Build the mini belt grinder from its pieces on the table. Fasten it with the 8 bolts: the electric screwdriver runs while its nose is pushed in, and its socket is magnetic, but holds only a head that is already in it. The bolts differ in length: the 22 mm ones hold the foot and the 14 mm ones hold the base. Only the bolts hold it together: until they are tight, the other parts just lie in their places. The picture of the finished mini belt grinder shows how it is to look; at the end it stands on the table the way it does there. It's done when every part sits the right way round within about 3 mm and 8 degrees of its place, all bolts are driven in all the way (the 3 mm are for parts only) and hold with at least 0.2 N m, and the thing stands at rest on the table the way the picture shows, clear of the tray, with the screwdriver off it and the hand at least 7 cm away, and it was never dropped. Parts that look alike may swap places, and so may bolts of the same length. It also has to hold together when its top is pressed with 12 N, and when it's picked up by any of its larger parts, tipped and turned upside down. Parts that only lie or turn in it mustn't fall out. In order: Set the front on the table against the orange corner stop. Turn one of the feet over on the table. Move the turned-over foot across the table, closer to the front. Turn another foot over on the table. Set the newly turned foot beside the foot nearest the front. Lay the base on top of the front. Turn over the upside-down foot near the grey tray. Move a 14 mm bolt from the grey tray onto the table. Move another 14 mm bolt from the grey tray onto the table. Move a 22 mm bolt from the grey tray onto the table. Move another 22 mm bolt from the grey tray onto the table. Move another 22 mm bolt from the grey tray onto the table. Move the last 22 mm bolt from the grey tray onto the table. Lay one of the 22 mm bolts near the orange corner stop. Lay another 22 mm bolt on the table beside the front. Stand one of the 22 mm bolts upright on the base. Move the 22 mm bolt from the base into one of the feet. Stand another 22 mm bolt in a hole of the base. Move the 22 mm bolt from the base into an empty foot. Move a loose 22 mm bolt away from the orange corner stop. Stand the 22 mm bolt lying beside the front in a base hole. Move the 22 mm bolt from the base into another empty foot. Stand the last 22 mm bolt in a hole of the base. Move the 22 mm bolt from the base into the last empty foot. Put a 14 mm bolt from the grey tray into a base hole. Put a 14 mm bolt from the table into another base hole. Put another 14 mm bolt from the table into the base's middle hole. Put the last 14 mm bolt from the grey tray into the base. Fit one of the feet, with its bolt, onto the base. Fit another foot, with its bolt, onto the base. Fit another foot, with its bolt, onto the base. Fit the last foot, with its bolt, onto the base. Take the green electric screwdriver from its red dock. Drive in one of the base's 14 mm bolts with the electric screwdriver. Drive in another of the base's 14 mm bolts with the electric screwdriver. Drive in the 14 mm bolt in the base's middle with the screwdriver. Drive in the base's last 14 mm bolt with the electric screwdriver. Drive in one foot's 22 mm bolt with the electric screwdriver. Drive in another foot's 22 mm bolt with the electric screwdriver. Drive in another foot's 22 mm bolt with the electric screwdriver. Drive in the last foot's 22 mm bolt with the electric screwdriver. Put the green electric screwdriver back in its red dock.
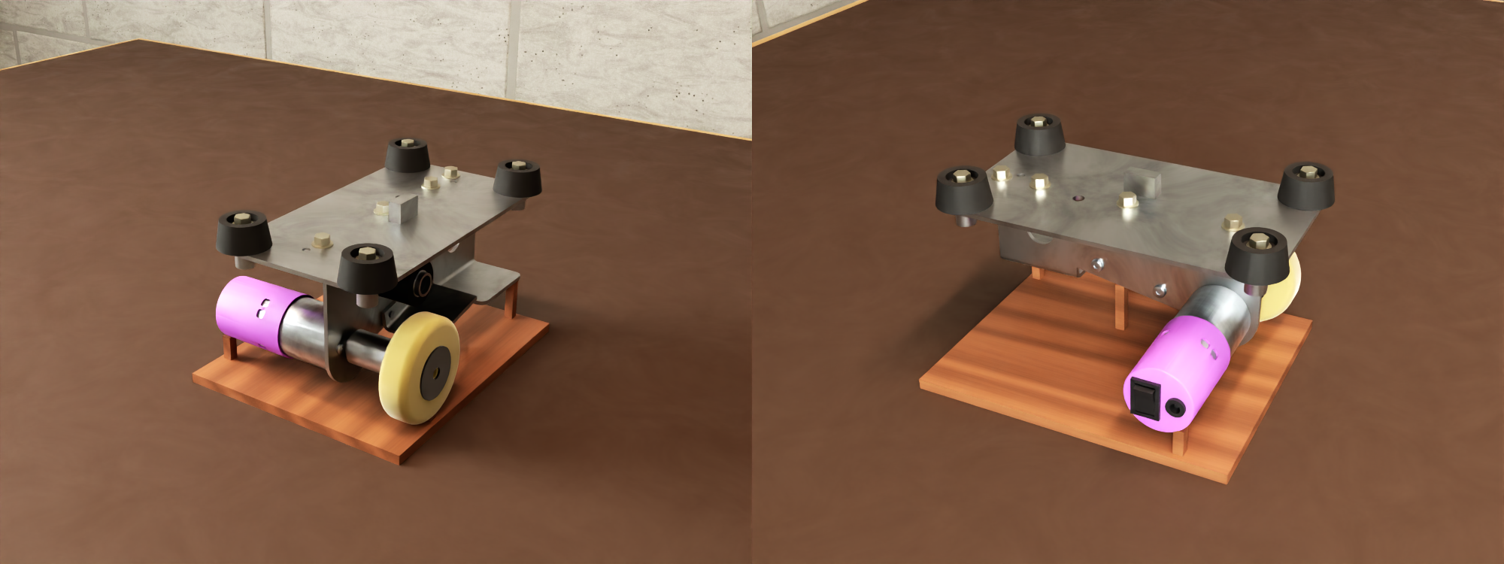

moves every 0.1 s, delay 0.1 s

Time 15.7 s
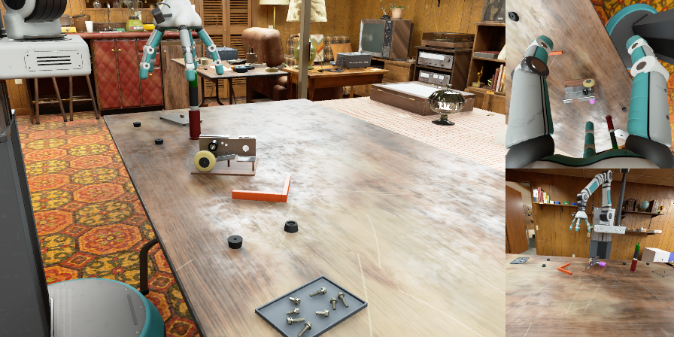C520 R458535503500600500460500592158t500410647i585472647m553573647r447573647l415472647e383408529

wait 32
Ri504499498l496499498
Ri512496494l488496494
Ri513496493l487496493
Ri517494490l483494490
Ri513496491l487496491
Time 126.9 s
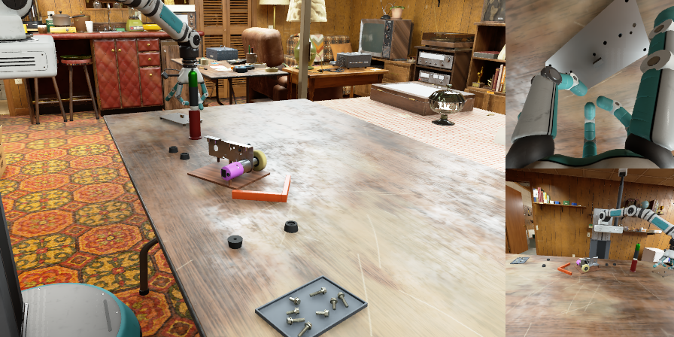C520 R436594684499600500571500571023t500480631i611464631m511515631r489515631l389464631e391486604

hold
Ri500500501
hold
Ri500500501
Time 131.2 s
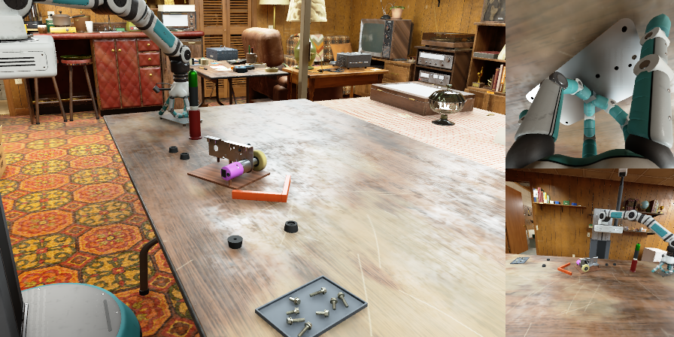C520 R426608687500600500571500571007t500489632i606466635m507509632r493509632l390465632e387495607

Ri496501503l506502505
Ri494502504l506502505
Ri496501503l505502504
Ri497501502l503501502
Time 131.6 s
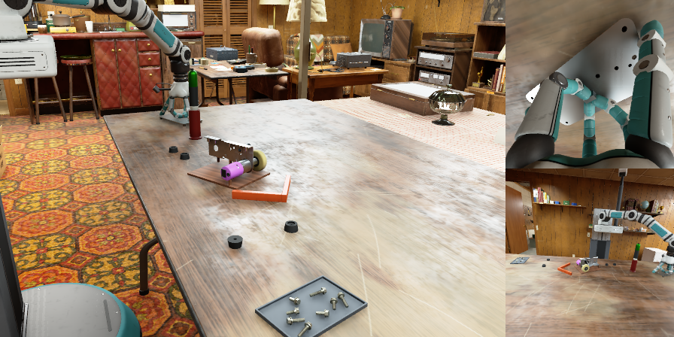C520 R426608687500600500571500571007t500489632i600468640m507509632r493509632l398467639e387495607

Ri498501501
Ri499500500
R499496498i498501501r508492492
R499491498i495501503
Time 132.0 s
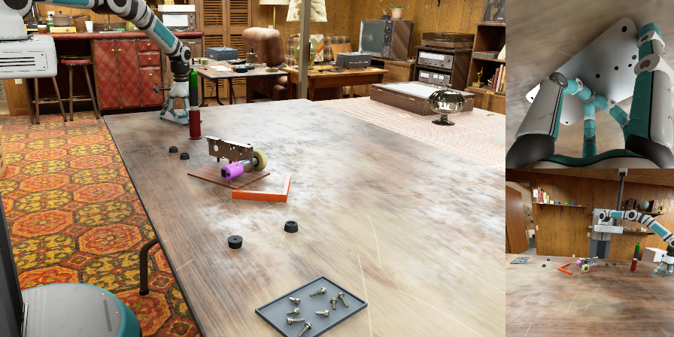C520 R426608687500600500571500571007t500489632i599468640m507509632r493509632l402468641e387495607

R497484497i494502503
R490479494
R478478488
R465481483t500510492i493502504
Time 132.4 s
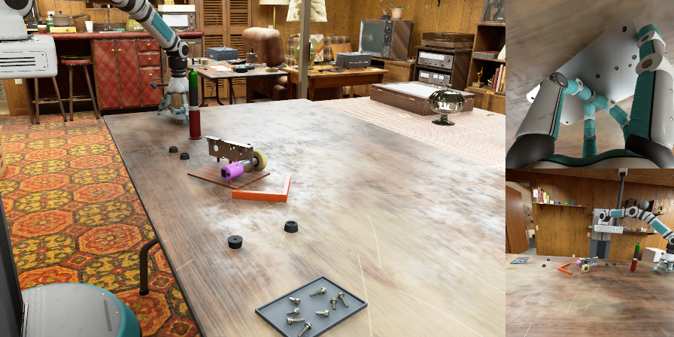C520 R423603685500600500571500571007t500489632i598469641m507509632r493509632l402469641e387487607

R456485480
R453488479
R454489480
R454490479
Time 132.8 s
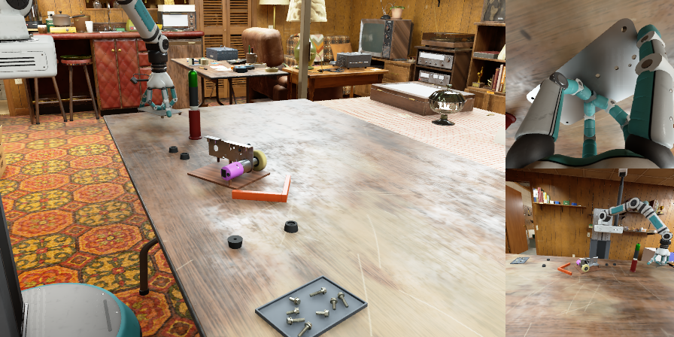C520 R407598678500600500571499571007t500489632i598469641m507509632r493509633l402469641e379468605

R456491479r508492491
R461490481
R469490485
R478492490
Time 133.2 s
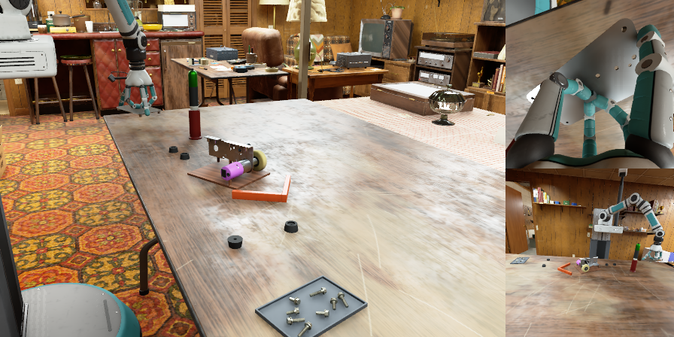C520 R389594669500600500571499571007t500489632i598469641m507509632r493509633l402469641e370455603

R486495494m494490491
hold
R498498498r509492491
hold
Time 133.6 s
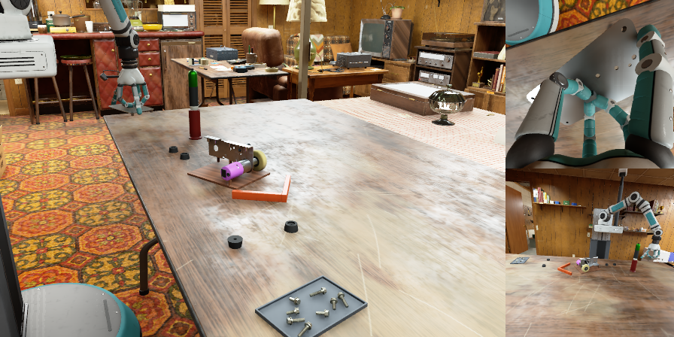C520 R383593667500600500571500571006t500489632i598469641m507509632r493509633l402469641e367452602

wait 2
B500497500
B500489500
R500497498 B500479500
B500469501
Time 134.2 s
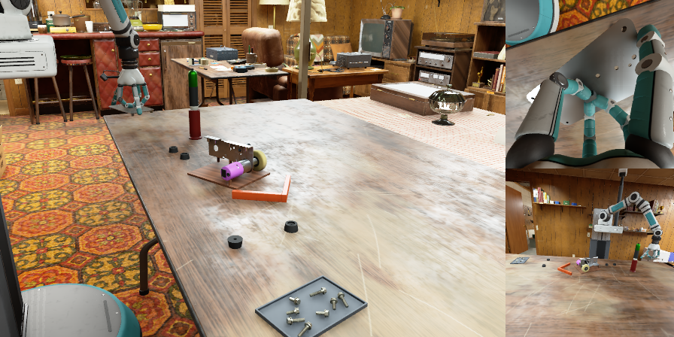C520 R383593665500600500571500571006t500489632i598469641m507509632r493509633l402469641e368452600

B500460501
B500451501
B500444501
B500439501
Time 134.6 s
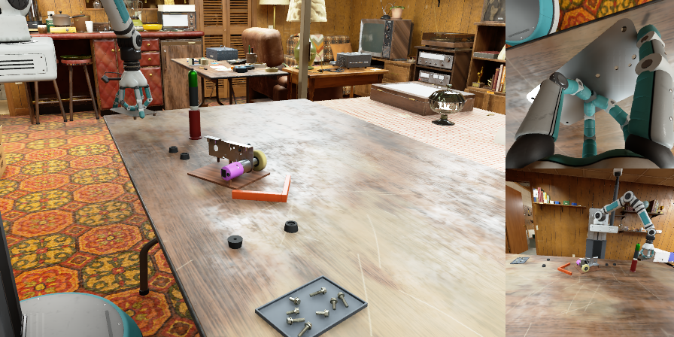C520 R390593650500600500571500571006t500489632i598469641m507509632r493509633l402469641e374452585

Rt500510493 B500435501
B499432501
B499431501
Rm493490490r510492490 B500431501
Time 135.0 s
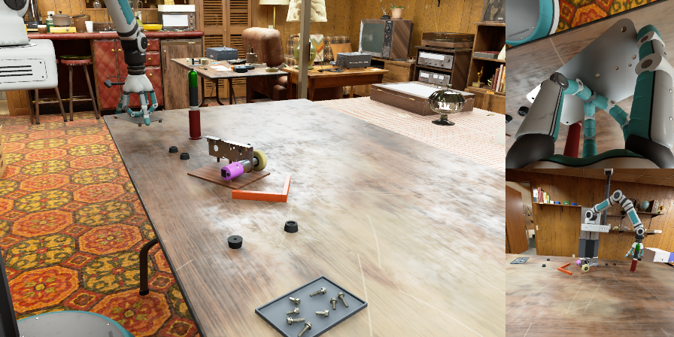C520 R400593625500600500570500571006t500490632i598469641m507509633r493509633l402469641e385452560

B500433501
B500436501
B500441500
B500446500
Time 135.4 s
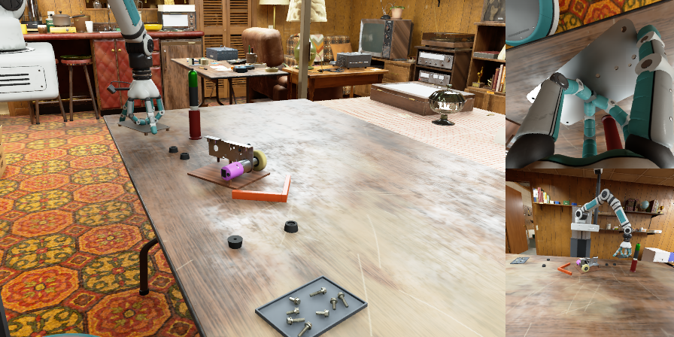C520 R412593599500600500570500571006t500490632i597469641m507510633r493509633l402469641e396452534

B500454501
Rt500509492 B500462501
B500472501
B500481500
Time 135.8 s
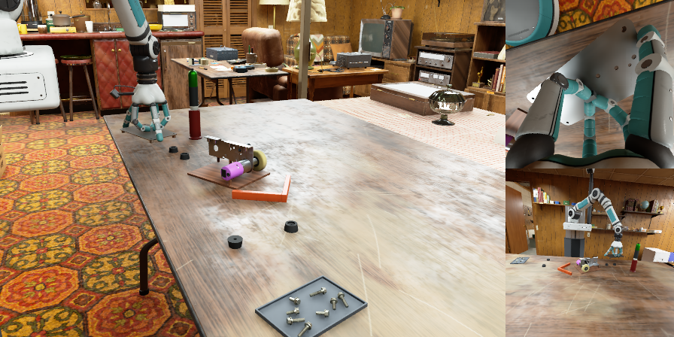C520 R420593580500600500570500571006t500490632i597469641m507510633r493509633l402469641e404452516

B500491500
hold
hold
hold
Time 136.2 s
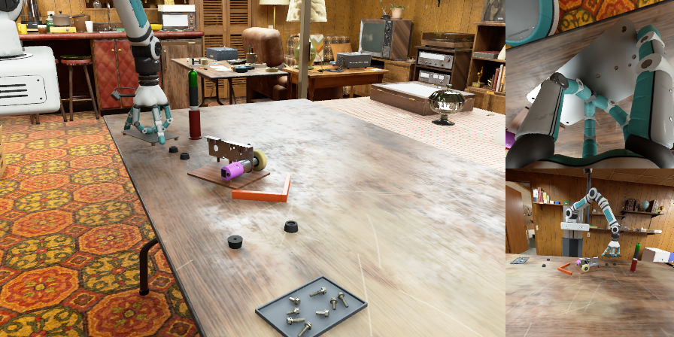C520 R422593576500600500570500571006t500490632i597469641m507510633r493509633l402469641e406452511

hold
hold
hold
hold
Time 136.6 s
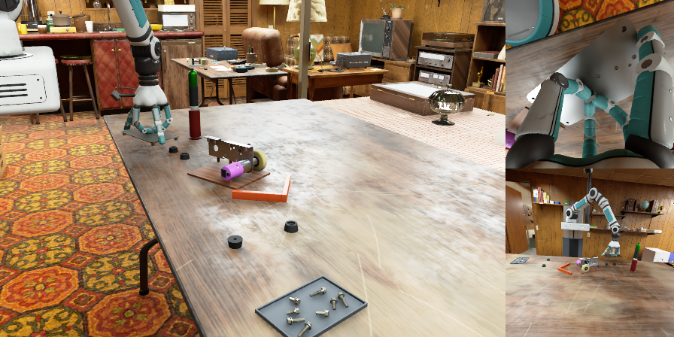C520 R422593576500600500570500571006t500490632i597469641m507510633r493509633l402469641e407452511

hold
Rr511492490
hold
Rt500509493
hold
R502494498
R505490496
R511483494500499500500
R516477492
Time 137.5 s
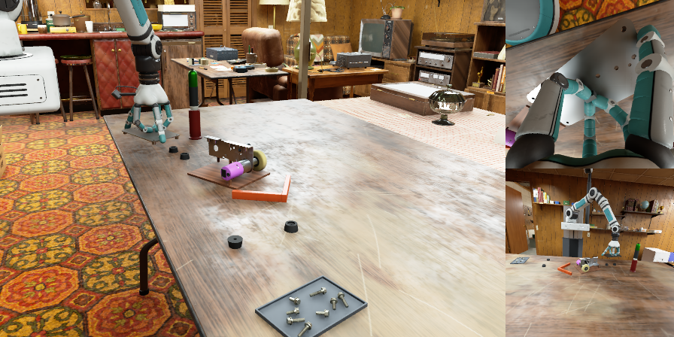C520 R423591575500600500570500571006t500490632i597469641m507510633r493509633l402469641e407451510

R523473490500499500500
R529472488500498500500
R537475486500498500500
R544483483500498500500
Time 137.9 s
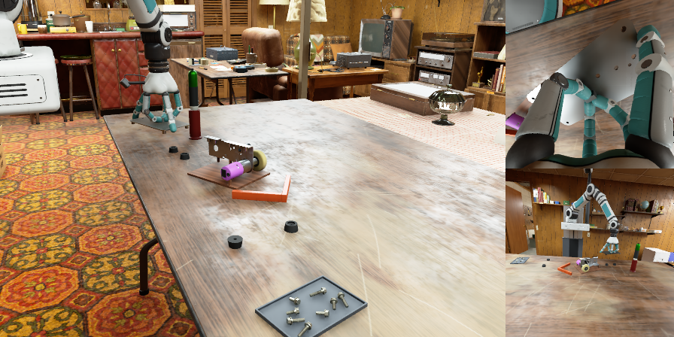C520 R432581572500600500568500573006t500490632i597469641m507510633r493509633l402469641e411444505

R548491481500498500500
R549495481500498500500
R548497480499498500500
R548498480499498500500
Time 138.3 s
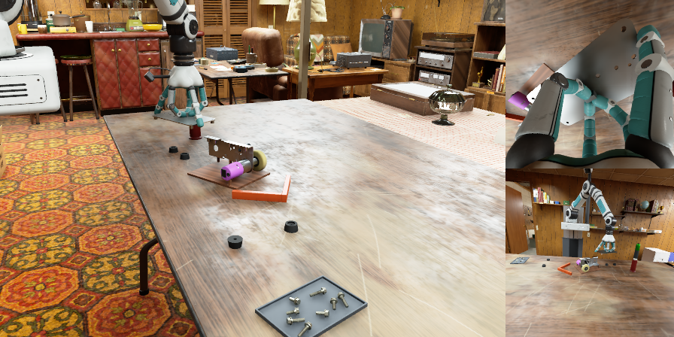C520 R453577565500600501566500575006t500490632i597469641m507509633r493509633l402469641e421442499

R548498481500498500500
R549498481500498499500
R547499481500498499500r511493490
R543500482500498500500
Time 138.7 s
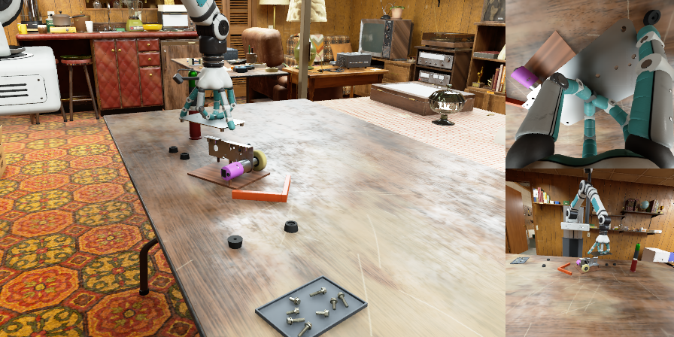C520 R474577557499600500564500577006t500490632i597469641m507509633r493509633l402469641e431445495

R537499485500498500500
R532498487r512493489
R524497490500499499500
R516497492m494491491
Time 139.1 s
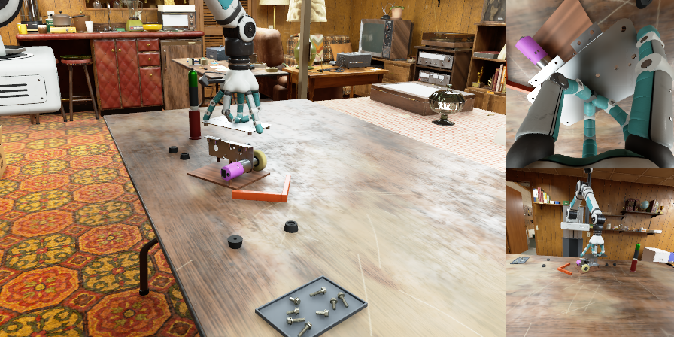C520 R491578551499600500562500579006t500490632i597469641m507509633r493509633l402469641e439449492

R508497495
hold
hold
hold
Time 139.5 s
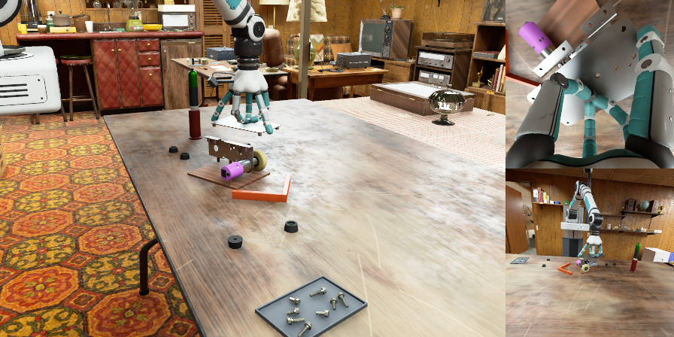C520 R495578549500600500561500579006t500490632i597469641m507510633r493509633l402469641e441450491

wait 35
R497498495
R493499491
R489501485500500501500
R485503481500501501500
